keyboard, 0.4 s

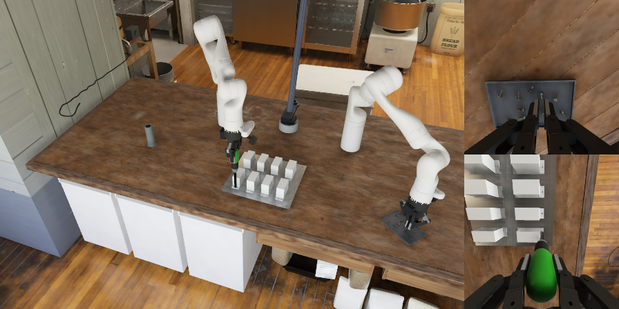R -20 996 1244, 0 100 1, -38 1 -93, 34. L 649 1152 997, 0 100 0, 46 0 -89, 7. Camera 1190, -2 62 78, 100 3 0

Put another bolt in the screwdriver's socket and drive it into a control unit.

R> x10 L> d1 f9 s1
